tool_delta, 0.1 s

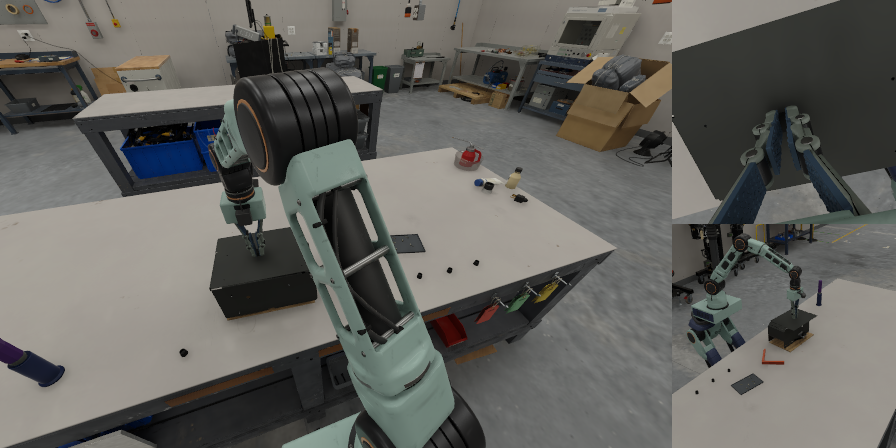R -224 515 498, 0 100 0, 97 0 23, 7. Base. Camera 691, 0 65 76, 100 0 0

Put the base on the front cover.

R500501500500500500493 B500500500
